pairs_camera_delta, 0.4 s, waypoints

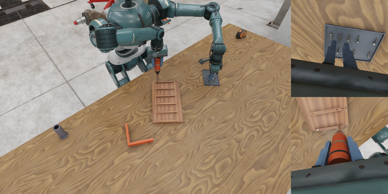R 71 -191 1049, 7 64 76, -100 9 1, 36. L 419 -129 1129, 7 64 76, 18 -76 62, 17. Base. Camera 851, -7 -64 -76

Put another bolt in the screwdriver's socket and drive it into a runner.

R: position x=+0 y=+2 z=+4 rotation rx=+0.1 ry=+0.1 rz=-0.1 grip=-36 | L: position x=+0 y=+0 z=+0 | base forward=+0 left=+0 turn_left=+0.0
